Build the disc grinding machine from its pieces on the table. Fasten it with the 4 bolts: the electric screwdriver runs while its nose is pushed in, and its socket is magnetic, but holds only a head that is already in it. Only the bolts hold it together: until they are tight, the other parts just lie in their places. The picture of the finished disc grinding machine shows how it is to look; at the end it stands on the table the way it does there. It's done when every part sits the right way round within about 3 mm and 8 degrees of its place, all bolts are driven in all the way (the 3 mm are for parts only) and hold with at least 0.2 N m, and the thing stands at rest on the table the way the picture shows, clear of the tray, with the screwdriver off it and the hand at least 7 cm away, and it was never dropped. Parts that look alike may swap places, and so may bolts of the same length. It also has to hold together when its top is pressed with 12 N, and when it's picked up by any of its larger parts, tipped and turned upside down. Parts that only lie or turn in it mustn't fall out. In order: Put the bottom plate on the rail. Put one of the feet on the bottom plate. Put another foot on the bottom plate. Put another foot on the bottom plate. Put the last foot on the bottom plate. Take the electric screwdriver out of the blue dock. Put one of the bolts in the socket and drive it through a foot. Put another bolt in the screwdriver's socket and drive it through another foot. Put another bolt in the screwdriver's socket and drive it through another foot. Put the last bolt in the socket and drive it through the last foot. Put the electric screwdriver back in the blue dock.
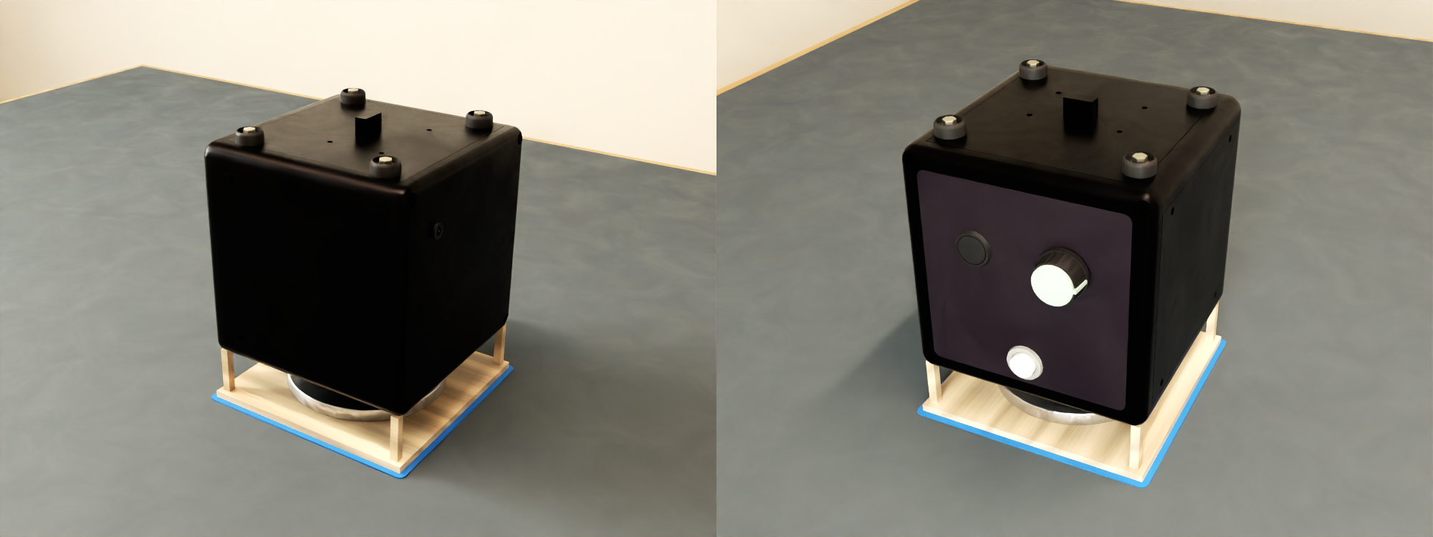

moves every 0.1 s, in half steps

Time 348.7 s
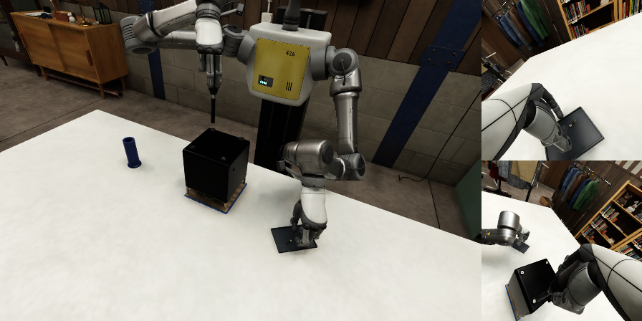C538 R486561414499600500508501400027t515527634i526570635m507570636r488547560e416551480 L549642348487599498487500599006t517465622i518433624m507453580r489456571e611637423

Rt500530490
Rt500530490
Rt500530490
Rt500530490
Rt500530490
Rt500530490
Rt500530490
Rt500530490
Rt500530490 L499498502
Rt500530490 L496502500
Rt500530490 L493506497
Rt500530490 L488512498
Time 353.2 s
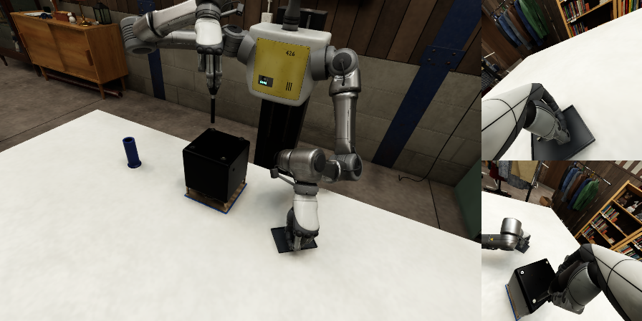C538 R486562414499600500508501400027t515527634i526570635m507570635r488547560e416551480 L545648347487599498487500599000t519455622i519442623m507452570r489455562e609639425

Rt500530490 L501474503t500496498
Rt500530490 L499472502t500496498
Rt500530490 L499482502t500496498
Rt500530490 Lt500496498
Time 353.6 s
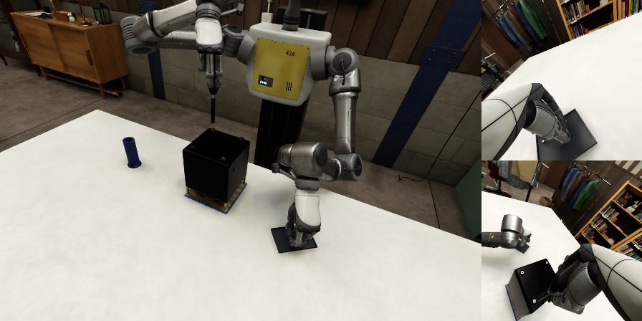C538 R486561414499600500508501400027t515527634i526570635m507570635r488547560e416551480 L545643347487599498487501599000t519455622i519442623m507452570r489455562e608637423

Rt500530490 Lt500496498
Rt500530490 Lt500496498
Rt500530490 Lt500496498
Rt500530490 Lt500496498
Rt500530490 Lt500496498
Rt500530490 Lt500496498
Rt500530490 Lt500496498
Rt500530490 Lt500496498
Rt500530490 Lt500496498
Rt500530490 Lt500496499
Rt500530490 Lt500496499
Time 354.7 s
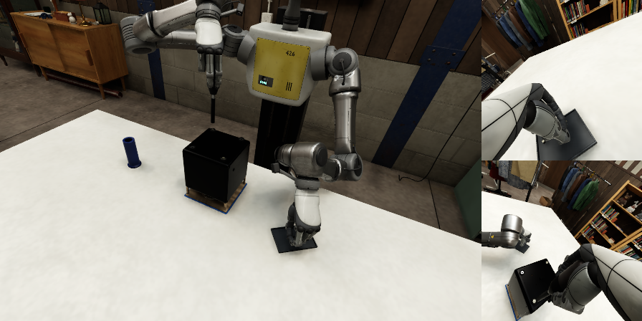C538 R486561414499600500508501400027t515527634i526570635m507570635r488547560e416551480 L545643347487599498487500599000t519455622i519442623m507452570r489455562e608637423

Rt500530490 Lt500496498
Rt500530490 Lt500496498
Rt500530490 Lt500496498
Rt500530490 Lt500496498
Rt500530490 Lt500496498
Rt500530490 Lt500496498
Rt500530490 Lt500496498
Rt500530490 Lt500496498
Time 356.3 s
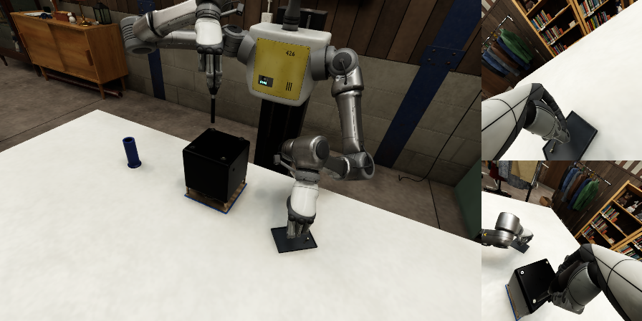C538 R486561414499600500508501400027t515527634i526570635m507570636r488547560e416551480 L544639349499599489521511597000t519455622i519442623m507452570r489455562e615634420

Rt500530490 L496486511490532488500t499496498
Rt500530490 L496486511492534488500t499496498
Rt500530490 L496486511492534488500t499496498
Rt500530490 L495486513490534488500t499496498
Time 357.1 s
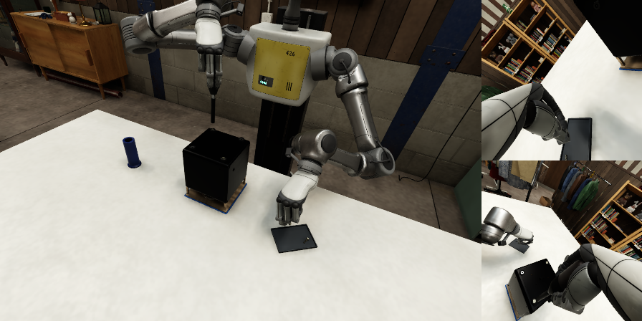C538 R486561414499600500508501400027t515527634i526570635m507570635r488547560e416551480 L542634353507595471569517571000t519455622i519442623m507452570r489455562e629627417

Rt500530490 L494490515488534491500t499496499
Rt500530490 L496492516488534493500t499496498
R503492499t500530490 L496492516487536495500t499496498
R508486495500498500500t500530490 L497490514486534497500t499496498
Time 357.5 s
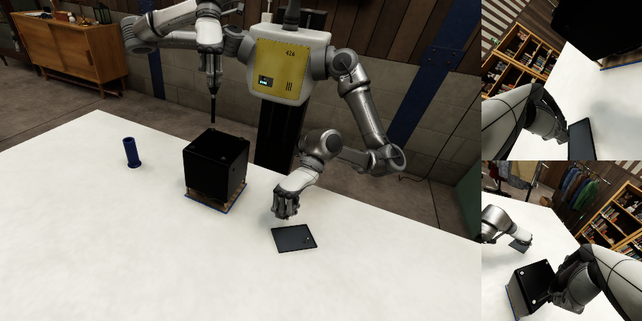C538 R486561413499600500508501400027t515527634i526570635m507570635r488547560e416551479 L541632356503591460586519548000t519455622i519442623m507452570r489455562e636623417

R518482485500494500500t500530490 L496490516484534496500t499496498
R529478474500488500500t500530490 L496492516484534498500t499496498
R544476463498478499500t500530490 L499494515481534499500t499496498
R556480453498470499500t500530490 L499496515481532499500t499496498
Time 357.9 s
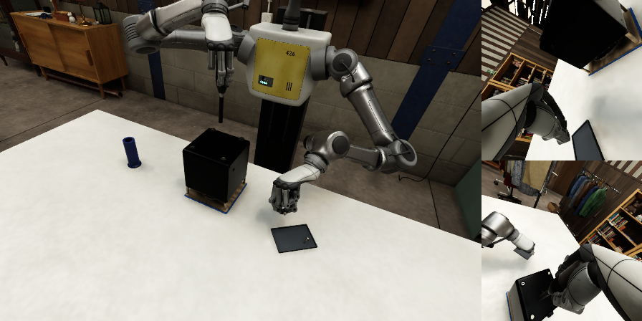C538 R494557406499600500521501402027t515527634i526570635m507570636r488547560e421549473 L540631358493585448595522522000t519455622i519442623m507452570r489455562e644619419

R563488445498462499500t500530490 L498496516481532499500t499496498
R569494442498458499500t500530490 L496496516478532500500t499496498
R569498442498458499500t500530490 L497496514476530502500t499496498
R566500444498458499500t500530490 L497498514476528502500t499496498
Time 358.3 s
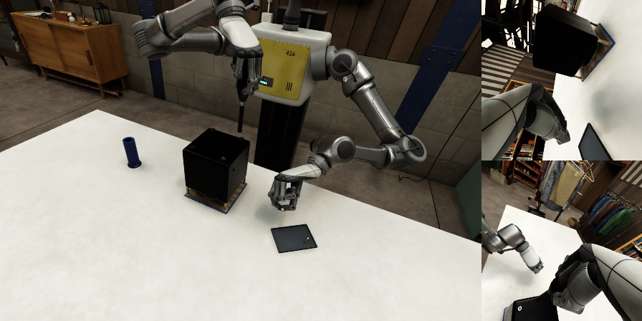C538 R508556393498600501550501413027t515527634i526570635m507570636r488547560e433549461 L539630361479575437597523495000t519455622i519442623m507452570r489455562e651616421

R563504447496458499500t500530490 L497496514476528502500t499496498
R561508446497458497500t500530490 L497498514474528501500t499496498
R559512445497460497500t500530490 L497500514471526502500t499496498
R558518447498460499500t500530490i498487496 L498500512471524502500t499496498
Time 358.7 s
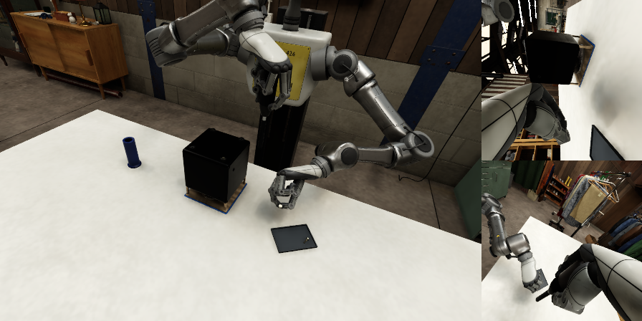C538 R522559380499600500574500433027t515527634i526570635m507570636r488547560e447551451 L538630363465561429594521472000t519455622i519442623m507452570r489455562e657612423

R558526447498458499500t500530490 L498500512470524501500t499496498
R558530449496456499500t500530490 L500500513468522501500t499496499
R552536451496458499500t500530490 L498502512467520503500t499496499
R546540457496462499500t500530490 L496502511467520503500t499496498
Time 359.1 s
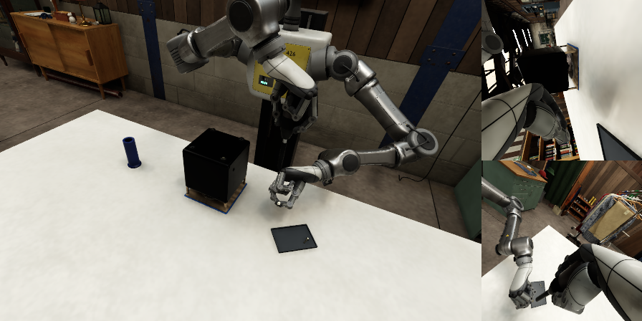C538 R534567368500600499592500460027t515527634i526570635m507570636r488547560e464552443 L537629364452542423587513453000t519454622i519442623m507452570r489455562e661611425

R535540468498470499500t500530490 L498502510470518501500t499496498
R523538479498480499500t500530490 L499502508474514501500t499496498
R512526492497488501500t500530490 L498500506480508501500t499496498
R503512499t500530490 L496500505489504500500t499496498
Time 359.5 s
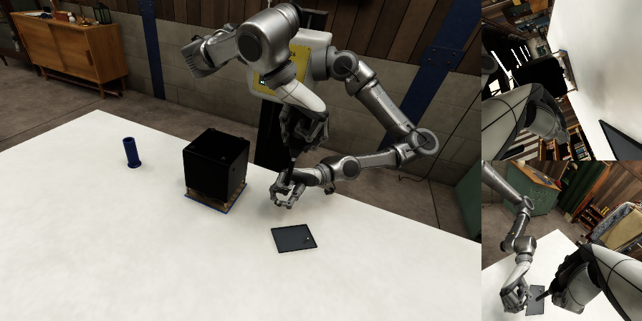C538 R538575363500600499596500474027t515527634i526570635m507570636r488547560e475554440 L536630365445528421583504444000t519455622i519442623m507452570r489455562e663611427

R499502502498498499500t500530490 L499498504496502500500t499496498
Rt500530490 Lt499496498
Rt500530490 Lt499496498
Rt500530490 Lt499496498
Rt500530490 Lt499496498
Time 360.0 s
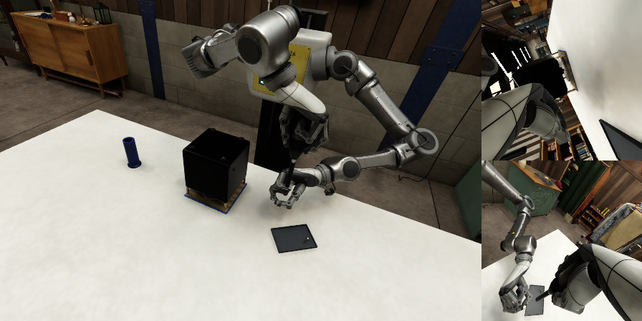C538 R538575363500600498597499474027t515527634i526570635m507570636r488547560e475554440 L536630365444527421582504443000t519455622i519442623m507452570r489455562e663611427

Rt500530490 L499498504t499496498
Rt500530490 Lt499496498
Rt500530490 Lt499496498
Rt500530490 Lt499496498
Rt500530490 Lt498496498
Rt500530490 Lt498496498
Rt500530490 Lt498496498
Rt500530490 Lt498496498
Rt500530490 Lt498496498
Rt500530490m499485494 Lt498496498
Rt500530490 Lt498496498
Rt500530490 Lt498496498
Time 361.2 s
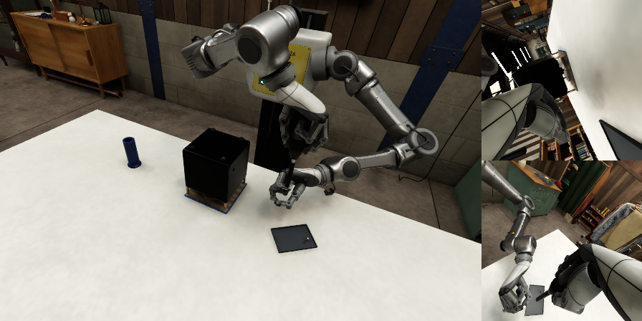C538 R538575363500600498597499474027t515527634i526570635m506570636r488547560e475554440 L536630365444527421582504443000t519455622i519442623m507452570r489455562e663611427

Rt500530490 Lt498496498
Rt500530490 Lt498496498
Rt500530490 Lt498496498
Rt500530490 Lt498496498
Rt500530490 Lt498496498
Rt500530490 Lt498496498
Rt500530490 Lt498496498
Rt500530490 Lt498496498
Rt499530490 Lt498496498
Rt499530490 Lt498496498
Rt499530490 Lt498496498
Rt499530490 Lt498496498
Rt499530490 Lt498496498
Rt499530490 Lt498496498
Rt499530490 Lt498496498
Rt499530490 Lt498496498
Rt499530490 Lt498496498
Rt499530490 Lt498496498
Rt499530490 Lt498496498
Rt499530490 Lt498496498
Rt499530490 Lt498496498
Rt499530490 Lt498496498
Rt499530490 Lt498496498
Rt499530490 Lt498496498
Rt499530490 Lt498496498
Rt499530490 Lt498496498
Rt499530490 Lt498496498
R498500506500496500500t499530490 Lt498496498
R498508506500488500500t499530490 Lt498496498
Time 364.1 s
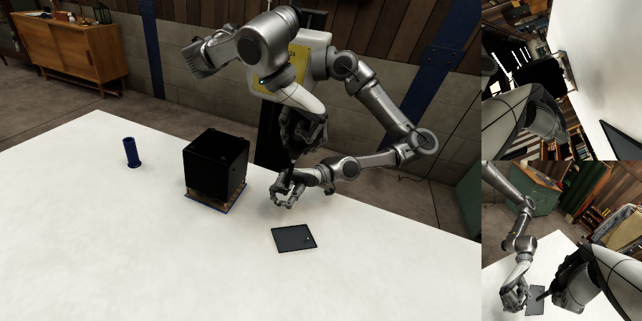C538 R538576363500600498597499477027t515527634i526570635m506570636r488547560e476554440 L536630365444527421582504443000t519455622i520443623m507452570r489455562e663611427

R498514506500480500500t499530490 Lt498496498
R495520507502474501500t499530490 Lt498496498
R495526509502468501500t499530490 Lt498496498
R496528509502466501500t498530490 Lt498496498
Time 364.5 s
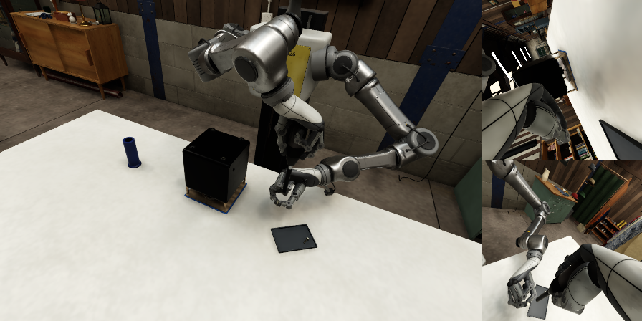C538 R537582364500600500600500498027t515527634i526570635m506570636r488547560e481555439 L536630365445527421582504443000t519455622i520443623m507452570r489455562e663611427

R495524507502468501500t498530490i498486496 Lt498496498
R498520506502474501500t498530490 Lt498496498
R498520506502484501500t498530490 Lt498496498
R497516507499490502500t498530490 Lt498496498
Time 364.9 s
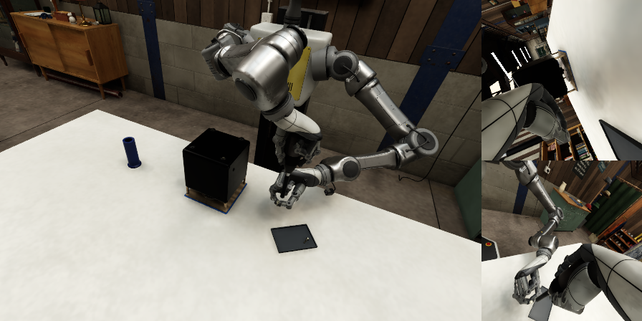C538 R537587363500600501599499515026t515527634i527570636m506570636r488547560e491553438 L536630365445527421582504443000t519455622i520443623m507452570r489455562e663611427

R497512507499496502500t498530490 Lt498496498
R499508508t498530490 Lt498496498
R499504508t498530490 Lt498496498
Rt498530490 L499498502t498496498
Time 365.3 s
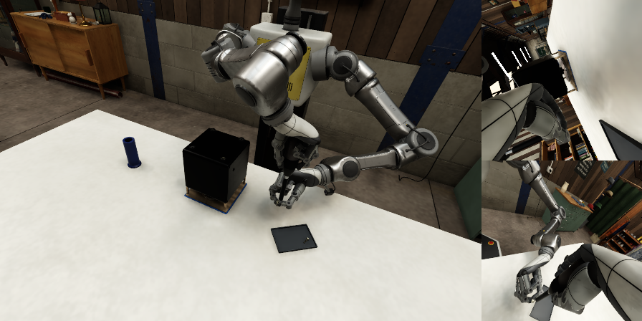C538 R537590364500600501599500516026t515527634i527570636m506570636r488547560e491554438 L536630365444527421582504443000t519455622i520443623m507452570r489455562e663611427

Rt498530490 Lt498496498
R500496506t498530490 Lt498496498
Rt498530490 Lt498496498
Rt498530490 Lt498496498
Rt498530490 Lt498496498
Rt498530490 Lt498496498
Rt498530490 Lt498496498
Rt498530490 Lt498496498
Rt498530490 Lt498496498
Rt498530490 Lt498496498
Rt498530490 Lt498496498
Rt498530490 Lt498496498
Rt498530490m501485494 Lt498496498
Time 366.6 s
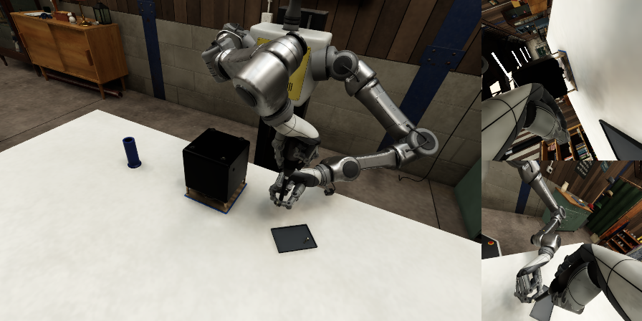C538 R537590364500600501599500516026t515527634i527570636m506570636r488547560e491554438 L536630365444527421582504443000t519455622i520443623m507452570r489455562e663611427

Rt498530490 Lt498496498
Rt498530490 Lt498496498
Rt498530490m499486494 Lt498496498
Rt498530490 Lt498496498
Rt498530490 Lt498496498
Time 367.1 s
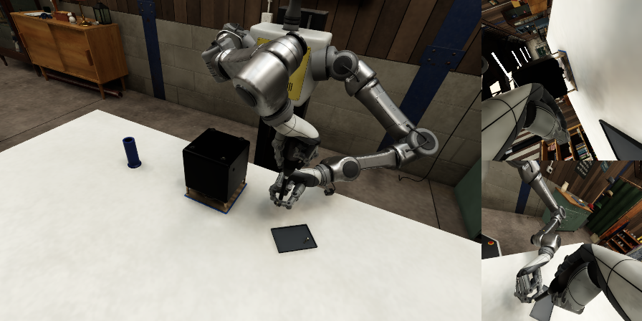C538 R537590364500600501599500516027t515527634i527569636m508571636r488547560e491554438 L536630365444527421582504443000t519455622i520443623m507452570r489455562e663611427

Rt498530490 Lt498496498
Rt498530490 Lt498496498
Rt498530490 Lt498496498
Rt499530490 Lt498496498
Rt499530490 Lt498496498
Rt499530490 Lt498496498
Rt499530490 Lt498496498
Rt499530490 Lt498496498
Rt499530490 Lt498496498
Rt499530490 Lt498496498
Rt499530490 Lt498496498
Rt499530490 Lt498496498
Rt499530489i497486495m499485493 Lt498496498
Rt499530489 Lt498496498
R497498507t499530490 Lt498496498
R496502511t500530490i497487496m499486494 Lt498496498
R495504513t500530490 Lt498496498
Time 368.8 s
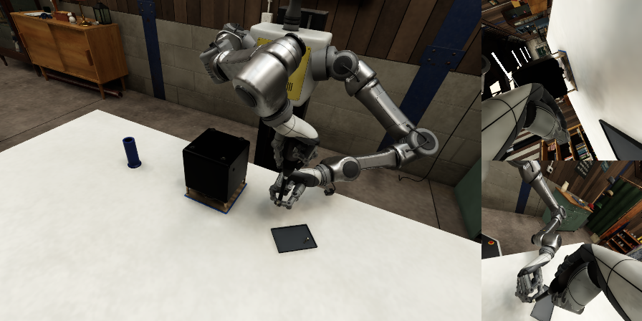C538 R537591364500600501599500516027t515527634i527569635m507570635r488547560e489555438 L536630365444527421582504443000t519455622i520443623m507452570r489455562e663611427

R494506511t500530490 Lt498496498
R495506509t500530490 Lt498496498
R497504507t500530490 Lt498496498
Rt500530490 Lt498496498
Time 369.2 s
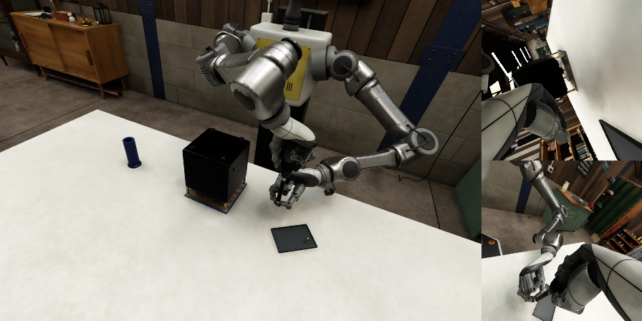C538 R536593365500600501599500516027t515527634i526569636m507570635r488547560e487558438 L536630365444527421582504443000t519455622i520443623m507452570r489455562e663611427

Rt500530490 Lt498496498
Rt500530490 Lt498496498
Rt500530490 Lt498496498
Rt500530490 Lt498496498
Rt500530490 Lt498496498
Rt500530490 L499496504t498496498
Rt500530490 Lt498496498
Rt500530490 Lt498496498
Rt500530490 Lt498496498
Rt500530490 Lt498496498
Rt500530490 Lt498496498
Rt500530490 Lt498496498
Rt500530490 Lt498496498
Rt500530490 Lt498496498
Rt501530490 Lt498496498
Rt501530490 Lt498496498
Rt501530490 Lt498496498
Rt501530490 Lt498496498
Rt501530490 Lt498496498
Rt501530490 Lt498496498
Rt501530490 Lt498496498
Rt501530490 Lt498496498
Rt501530490 Lt498496498
Rt501530490 Lt498496498
R500498506t501530490 Lt498496498
Rt501530490 Lt498496498
R498498506t501530490 Lt498496498
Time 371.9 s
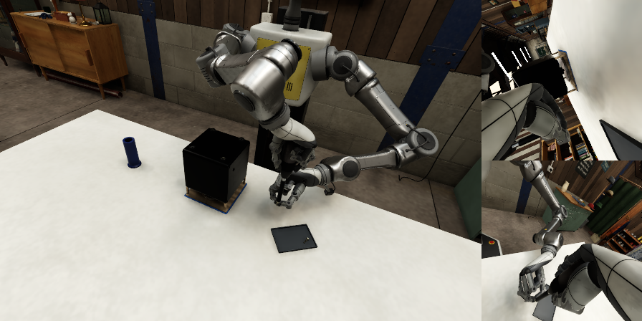C538 R536593365500600501599500516027t515527634i526569636m507570635r488547560e486558438 L536629365444527421582504443000t519455622i520443623m507452570r489455562e663611427

R498498506t501530490 Lt498496498
R498500506t501530490 Lt498496498
R498500506t501530490 Lt498496498
R499498504t501530490 Lt498496498
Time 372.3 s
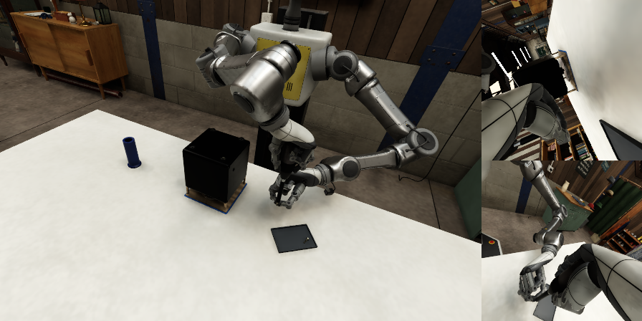C538 R536594365500600501599500516027t515527634i526569636m507570635r488547560e486559438 L536629365444527421582504443000t519455622i520443623m507452570r489455562e663611427

Rt501530490 Lt498495498
R500494504t501530490 Lt498495498
R502494505t501530490 Lt498495498
R502494507498502499500t501530490 Lt498495498
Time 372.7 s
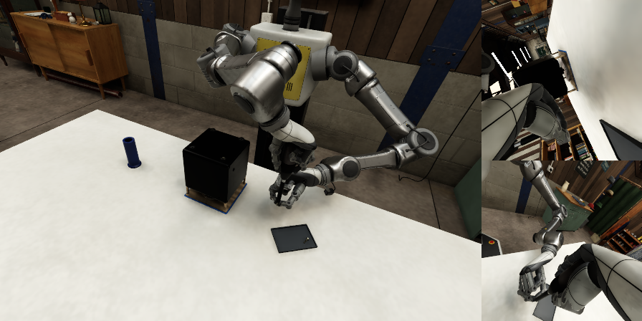C538 R536594365500600501599500516027t515527634i526569636m507570635r488547560e487559438 L536629365444527421582504443000t519455622i520443623m507452570r489455562e663611427

R499496508498506499500t501530490 Lt498495498
R495496507500510500500t501530490 Lt498495498
R495496507501512498500t502530490e482502502 Lt498495498
R496496505501512498500t502530490 Lt498496498e500496496
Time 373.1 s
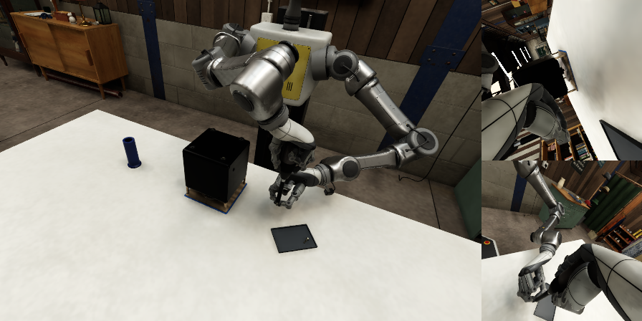C538 R536594365500600501600500509027t515527634i526569636m507570635r488547560e482561439 L536629365444527421582504443000t519455622i520442623m507452570r489455562e662610427

R497496503498508499500t502530490 Lt498496498
R499498502500502500500t502530490 Lt498495498
R501492503500496500500t502530490 Lt498495498
R502496507500490500500t502530490 Lt498495498
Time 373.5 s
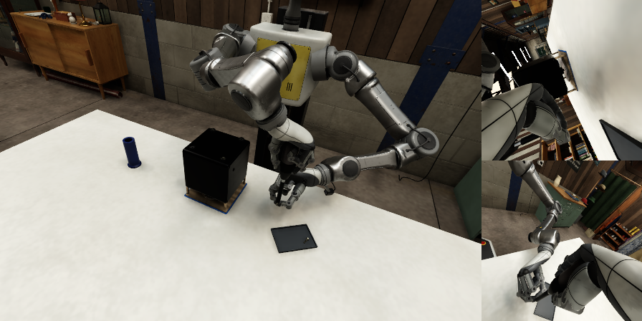C538 R536594365500600501600500507027t515527634i526569636m507570635r488547560e482562439 L536629365445527421582504443000t519455622i519442623m507452570r489455562e663611427

R500496506500486500500t502530490 Lt498496498
R500496506500486500500t502530490 Lt498496498
R500496506500488500500t502530490 L499498502t498496498
R500496506498488499500t502530490 Lt498496498
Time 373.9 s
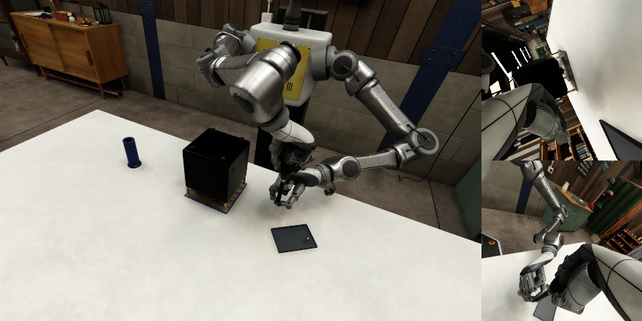C538 R536594365500600502599500517027t515527634i526569636m507570635r488547560e487559438 L536630365444527421582504443000t519455622i520442623m507452570r489455562e663611427

R497496507498486499500t502530490 Lt498495498
R498496506500488500500t502530490e545466500 Lt498495498
R498496506500492500500t502530490 Lt498495498
R500496506499498502500t502530490 Lt498495498
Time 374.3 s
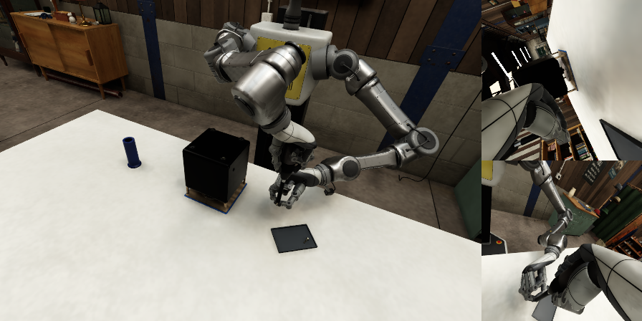C538 R536594365500600501597499525027t515527634i526569636m507570635r488547560e493554438 L536629365444527421582504443000t519455622i519442623m507452570r489455562e663610427

R500498506499504502500t502530490e502494501 Lt498495498
R500496506500510500500t502530490 Lt498495498e500502496
R497494507498512499500t502530490e474506501 Lt498495498
R497490507t502530490 Lt498495498e500500496
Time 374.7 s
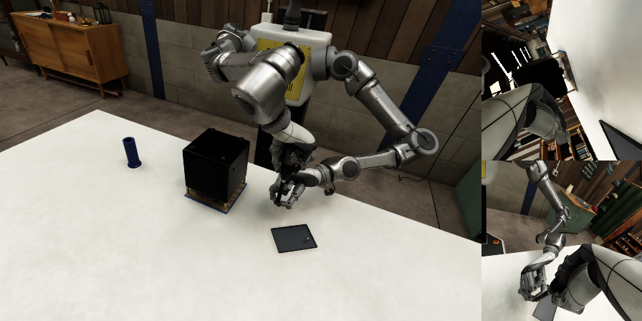C538 R536594365499600501598500520027t515527634i526570636m507570635r488547560e489555438 L536630365444527421582504443000t519455622i519442623m507452570r489455562e663612427

R498478506t502530490 Lt498496498
R500470506t502530490 Lt498496498
R499470508t502530490 Lt498495498
R500466506t502530490 Lt498496498
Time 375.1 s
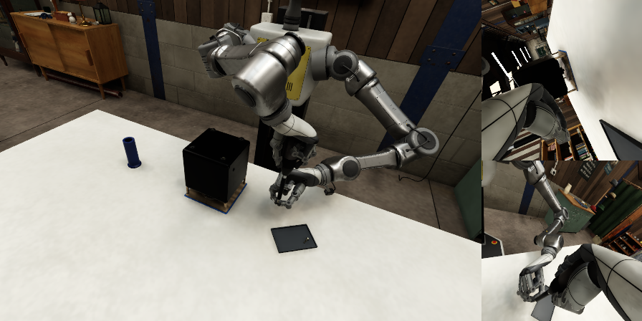C538 R536589365500600501598500519027t515527634i526570636m507570635r488547560e488551438 L536629365444527421582504443000t519454622i520443623m507452570r489455562e663611427

R498472506t502530490 Lt500496499
Rt502530490
Rt503530490
Rt503530490
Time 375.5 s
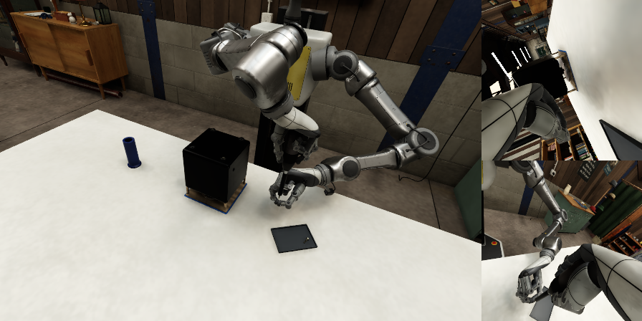C538 R536586365500600501598500519027t515527634i526570636m507570635r488547560e489549438 L536630365444527421582504443000t519453622i520443623m507452570r489455562e663611427

Rt503530490 Li500504499
Rt503530490
Rt503530490
Rt503530490 Lt501495498i501504498
Rt503530490
Rt503530490
Rt503530490 Lt500495498
Rt503530490
Rt503530490
Rt503530490
Rt503530490
Rt503530490
Rt503530490
Rt503530490
Rt503530490
Rt503530489m499485493
Rt503530489
